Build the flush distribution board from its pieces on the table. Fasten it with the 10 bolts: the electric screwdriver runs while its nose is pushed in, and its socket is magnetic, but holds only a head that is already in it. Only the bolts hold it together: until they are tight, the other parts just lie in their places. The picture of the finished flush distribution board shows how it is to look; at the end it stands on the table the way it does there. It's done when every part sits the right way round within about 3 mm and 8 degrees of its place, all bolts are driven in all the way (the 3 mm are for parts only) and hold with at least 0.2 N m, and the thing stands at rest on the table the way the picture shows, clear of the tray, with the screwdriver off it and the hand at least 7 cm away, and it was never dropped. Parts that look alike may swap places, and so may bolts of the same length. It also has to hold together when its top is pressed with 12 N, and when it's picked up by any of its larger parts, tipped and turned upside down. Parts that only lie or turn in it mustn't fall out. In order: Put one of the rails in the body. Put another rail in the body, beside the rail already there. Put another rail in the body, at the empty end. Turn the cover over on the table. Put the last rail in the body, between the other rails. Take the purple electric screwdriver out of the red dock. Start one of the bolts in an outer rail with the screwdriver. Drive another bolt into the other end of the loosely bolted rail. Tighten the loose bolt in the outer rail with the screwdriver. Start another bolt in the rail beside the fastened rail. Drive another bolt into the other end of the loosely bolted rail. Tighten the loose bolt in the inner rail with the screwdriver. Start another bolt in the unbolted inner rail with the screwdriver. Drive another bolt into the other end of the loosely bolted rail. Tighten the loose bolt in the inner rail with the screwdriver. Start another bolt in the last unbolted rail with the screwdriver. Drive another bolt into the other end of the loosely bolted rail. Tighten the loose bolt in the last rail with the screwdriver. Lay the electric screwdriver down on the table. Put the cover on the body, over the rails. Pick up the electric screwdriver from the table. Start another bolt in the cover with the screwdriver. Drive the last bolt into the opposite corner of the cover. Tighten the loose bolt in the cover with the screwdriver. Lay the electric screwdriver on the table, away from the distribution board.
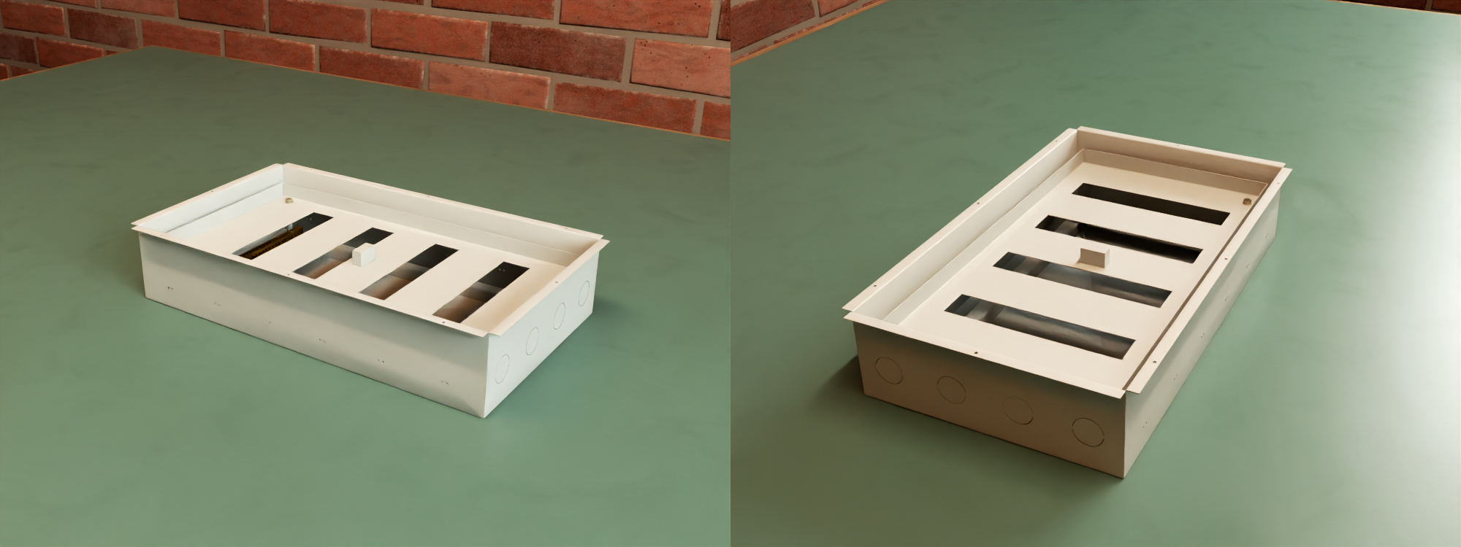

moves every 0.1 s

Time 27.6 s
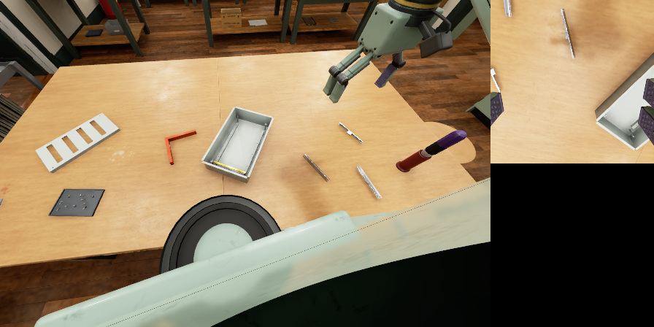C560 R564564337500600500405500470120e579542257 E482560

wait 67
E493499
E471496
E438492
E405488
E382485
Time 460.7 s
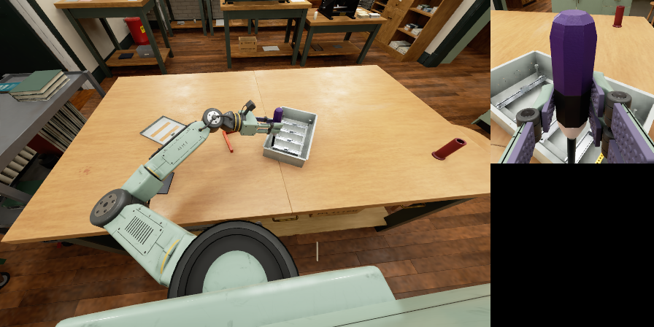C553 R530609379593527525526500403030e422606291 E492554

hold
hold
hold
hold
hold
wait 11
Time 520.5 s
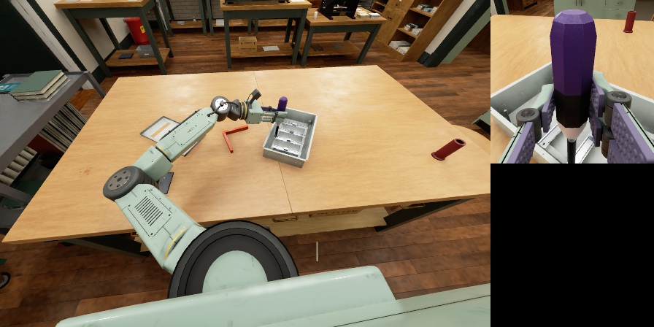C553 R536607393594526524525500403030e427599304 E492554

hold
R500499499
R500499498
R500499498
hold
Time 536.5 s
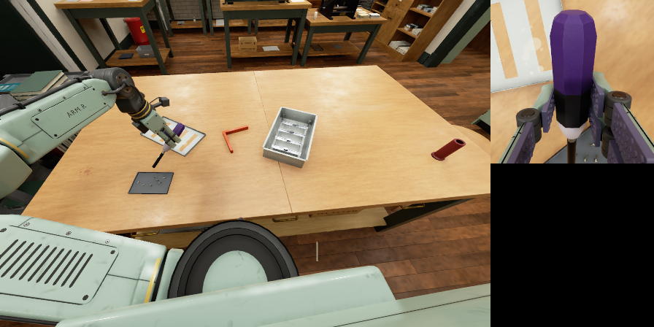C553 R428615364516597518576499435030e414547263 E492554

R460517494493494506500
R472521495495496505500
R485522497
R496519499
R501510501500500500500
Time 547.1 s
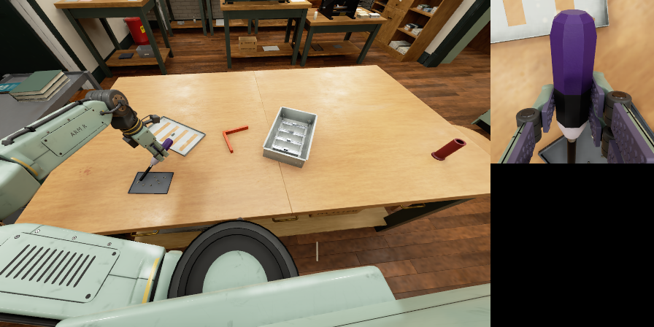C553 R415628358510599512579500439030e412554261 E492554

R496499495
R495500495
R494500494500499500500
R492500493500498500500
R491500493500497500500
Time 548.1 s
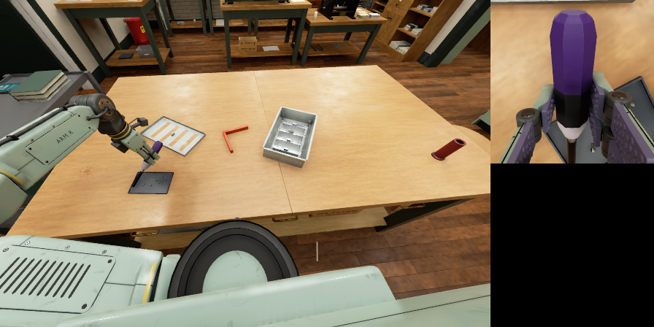C553 R407628354507599513588500452030e411555257 E492554

R489499501500489500500
R494499498e501496497
R498499494
R499499492
R499499494
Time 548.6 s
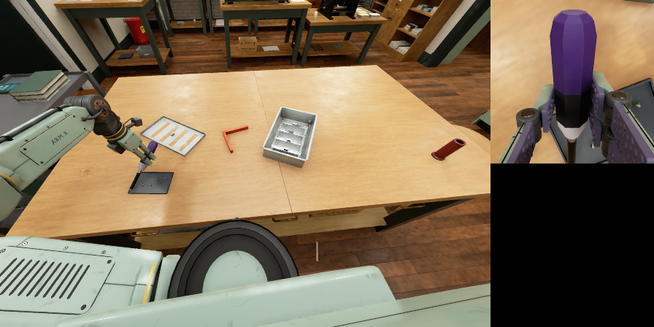C553 R404628353506599514592500461030e411553256 E492554

R498499497
hold
hold
hold
R499500499
R500500497
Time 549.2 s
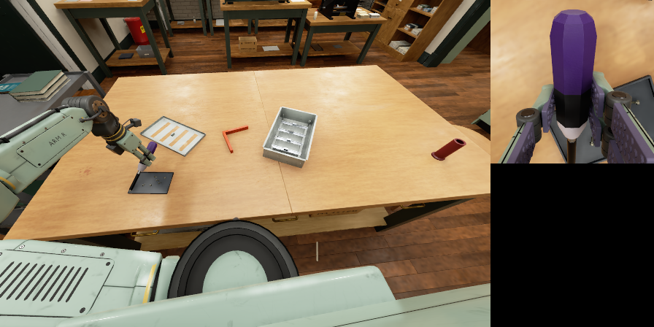C553 R404628352506599514592499461030e411553255 E492554

R500500496500502500500
R500500495500502500500
R499501495
hold
R498501496
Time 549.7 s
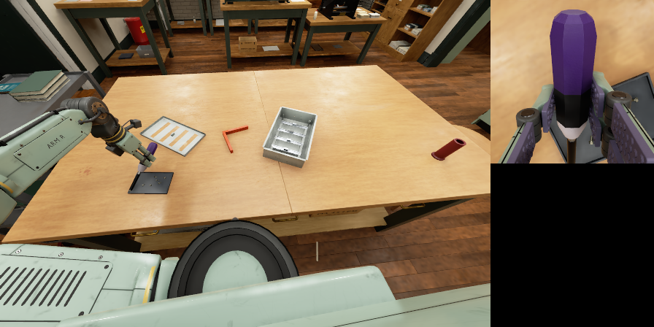C553 R404628351507599514591499460030e411554253 E492554

hold
R497501497
hold
hold
R497502497
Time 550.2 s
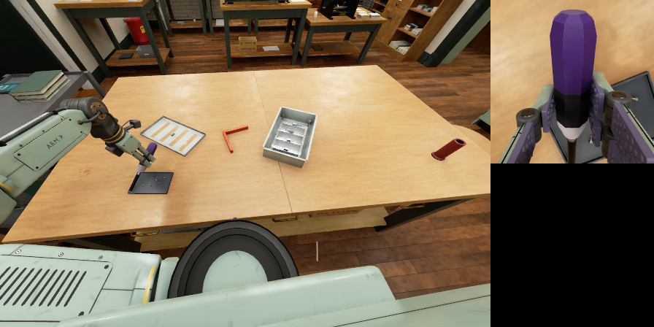C553 R404628351507599514592499460030e411554253 E492554

R497502497500500501500
R496501497500499501500
hold
R496501497
R496501498500500500500
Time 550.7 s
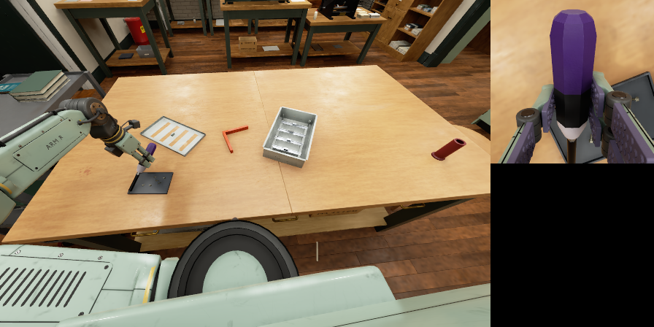C553 R403628351507599514592499462030e411554253 E492554

hold
R498502498
R498501498500501501500
hold
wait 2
R499499500
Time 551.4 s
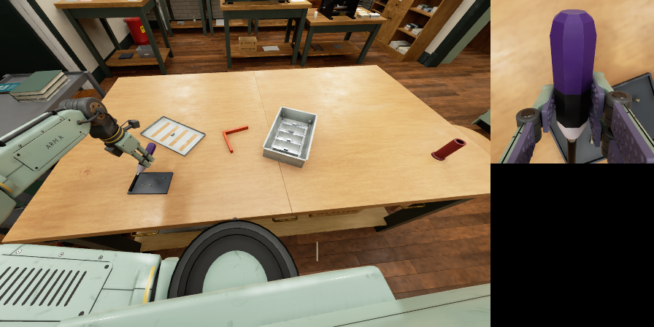C553 R403628351507599514593499462030e411554253 E492554

R501496503500502501500
R504494508
R507493513
R509493515
R508494511e502494511
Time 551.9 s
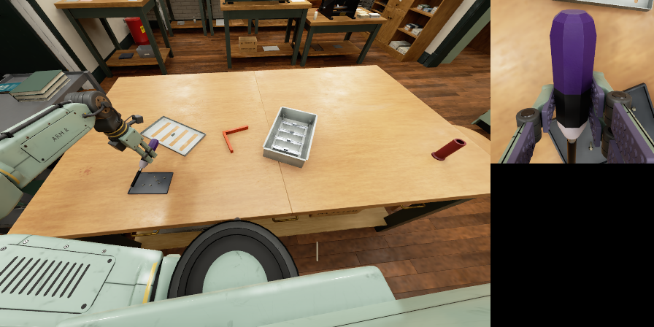C553 R405626355506599514592500461030e412553258 E492554

R505496506
hold
hold
hold
hold
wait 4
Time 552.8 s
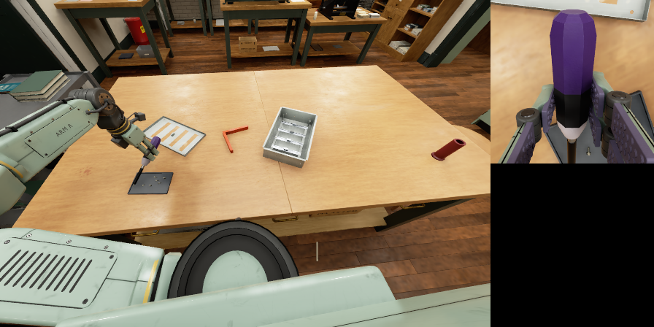C553 R407626357506599514592500461030e412552259 E492554

hold
hold
hold
hold
hold
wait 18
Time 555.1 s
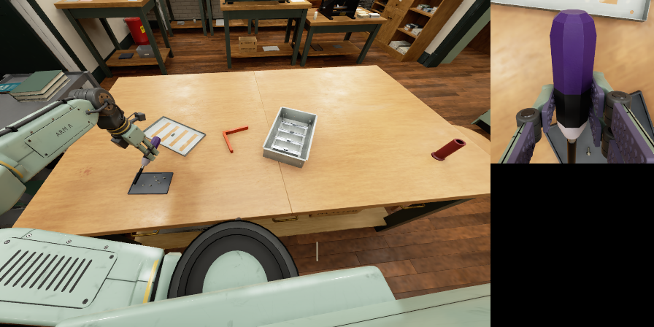C553 R407626357506599514592500461030e412552259 E492554

hold
hold
hold
hold
hold
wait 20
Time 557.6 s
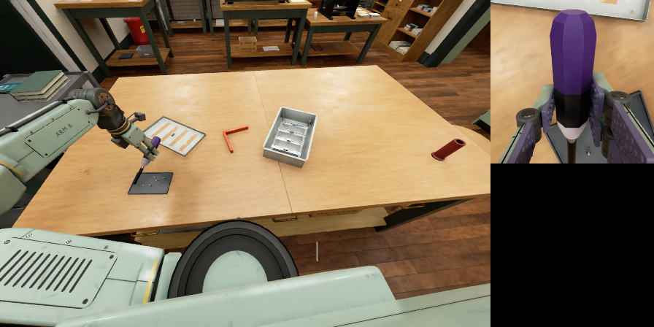C553 R407626357506599514592500461030e412552259 E492554

hold
hold
hold
hold
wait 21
R501498500
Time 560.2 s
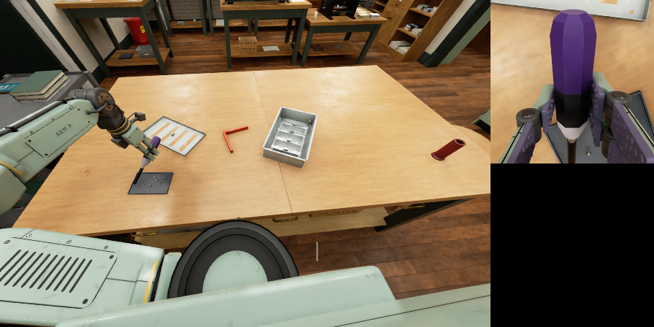C553 R407626357506599514592500461030e412552259 E492554

R503491502
R507481504501501500500
R521471504503504499500
R536466503505506497500e504486490
R546462503507507496500
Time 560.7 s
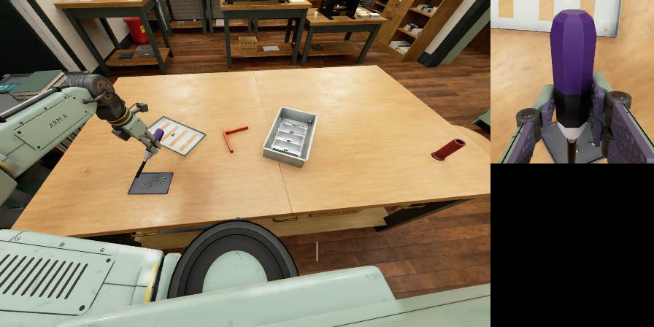C553 R415615359509598518590500456030e413548257 E492554

R549461502508508495500
R549463503508509495500e504491491
R549464505507509495500
R550467506507510494500
R550471505508510494500e500499500
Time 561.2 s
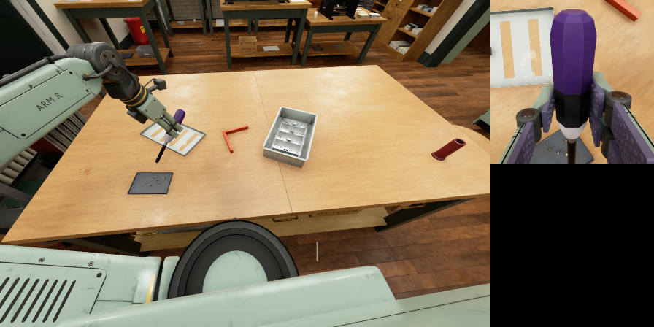C553 R441596361520594529582500443030e415543254 E492554

R550476504508509494500
R552477504508509493500
R551482505507510492500e498506508
R552484506507510492500
R551487505507510493500
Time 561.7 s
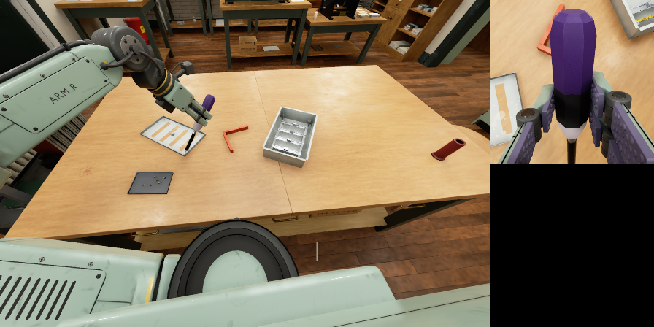C553 R468585363537586536571500430030e415545257 E492554

R551489504508510492500
R550491504507511491500e497513517
R549492504507511491500
R548493506506510491500
R548494507506510491500
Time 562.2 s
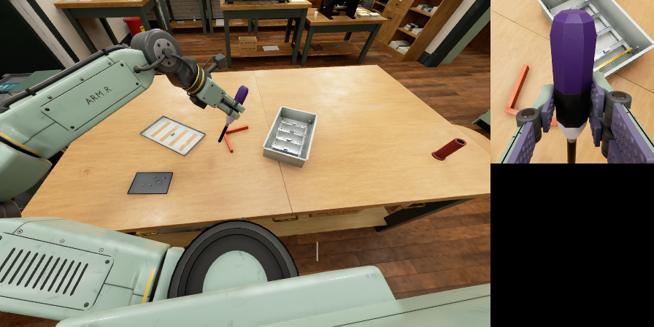C553 R495580366555574538557500418030e413551267 E492554

R549494507506510491500
R546494506506510491500e503515529
R544495507505510490500
R543497508504510490500
R543498509504510490500
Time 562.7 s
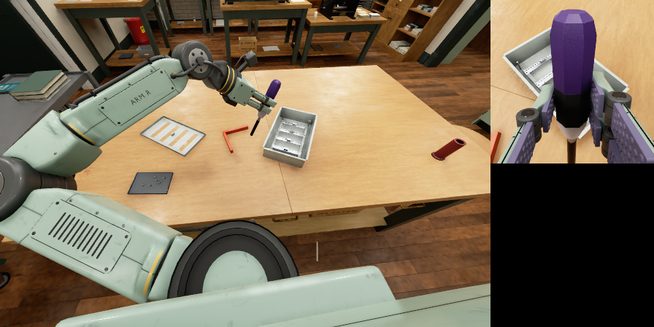C553 R520578369573560532540500408030e415561284 E492554

R543499509504510490500e511523535
R542502509504510490500
R541505510504509490500
R540508511503509490500
R539509512502509490500e522533534
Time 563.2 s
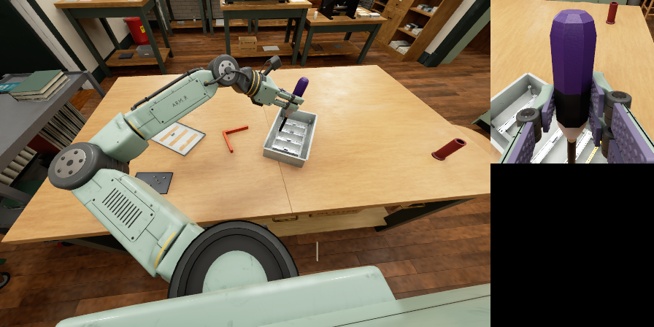C553 R542580374588544520523500403030e423575303 E492554

R539511512502510490500
R539513513502509490500
R537517512501509490500e530537526
R531521511501507492500
R520527507500505495500
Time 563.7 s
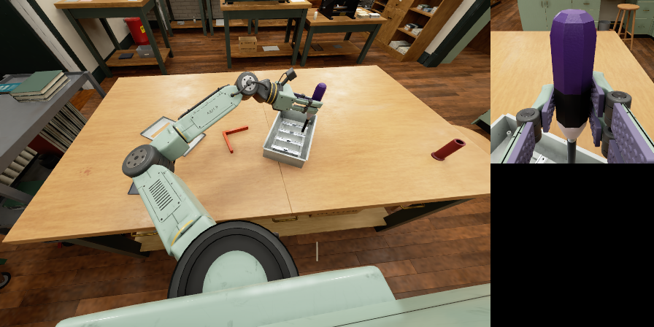C553 R562589381596527506506500400030e438595318 E492554

R509532503500502497500
R503528500
R501522499
R500512499
hold
